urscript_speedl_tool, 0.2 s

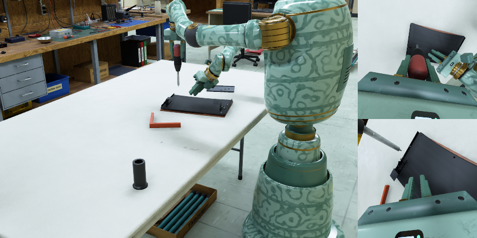R 59 572 1701, -60 75 29, 75 39 54, 16. L -14 405 1757, 1 100 -1, 94 -1 -33, 36. Base. Camera 648, -1 38 92, 100 2 0

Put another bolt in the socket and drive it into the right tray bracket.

speedl(in_tool([-0.068, -0.047, 0.051, -0.10, -0.36, 0.28]), a=5) # right
rq_move(219) # right
speedl(in_tool([-0.093, -0.054, 0.028, 0.02, -0.01, 0.88]), a=5) # left
rq_move(194) # left
set_base([0.000, 0.000, 0.00])
